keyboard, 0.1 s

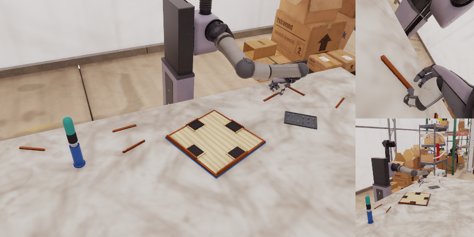R 514 899 1382, 0 100 2, -62 -1 78, 10, tips 15 23 91, 14 56 91, 5 36 62, -9 34 56. Base. Camera 914, 0 61 79, 100 0 0

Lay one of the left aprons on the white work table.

> a4 f4 s3
